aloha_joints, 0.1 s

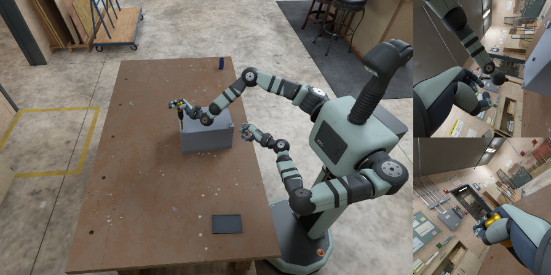R joints 108 46 26 76 7 73 58, 655 -537 385, 98 -18 11, -19 -98 8, 0, tips 13 34 101, 18 37 104, 4 31 101, -10 38 102. L joints 79 -2 69 109 -36 54 -143, 392 -255 356, 67 -47 -57, -8 72 -69, 6, tips 14 -26 91, 15 -53 92, 5 -37 62, -9 -34 55. Torso joints 832. Base. Camera 817 465 1251, -22 -63 -75, -94 33 0
[1.383, -0.039, 1.206, 1.904, -0.634, 0.950, -2.488, 0.08, 0.014, -0.026, 0.091, 0.015, -0.053, 0.092, 0.005, -0.037, 0.062, -0.009, -0.034, 0.055, 1.878, 0.811, 0.454, 1.326, 0.121, 1.268, 1.016, 0.00, 0.013, 0.034, 0.101, 0.018, 0.037, 0.104, 0.004, 0.031, 0.101, -0.010, 0.038, 0.102, 0.832, 0.000, 0.000, 0.000]

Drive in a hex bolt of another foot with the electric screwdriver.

[1.383, -0.039, 1.209, 1.901, -0.628, 0.948, -2.484, 0.07, 0.014, -0.026, 0.091, 0.015, -0.053, 0.092, 0.005, -0.037, 0.062, -0.008, -0.034, 0.055, 1.868, 0.808, 0.457, 1.319, 0.119, 1.265, 1.019, 0.00, 0.021, 0.053, 0.092, 0.013, 0.009, 0.083, 0.005, 0.028, 0.098, -0.010, 0.038, 0.102, 0.832, 0.000, 0.000, 0.000]
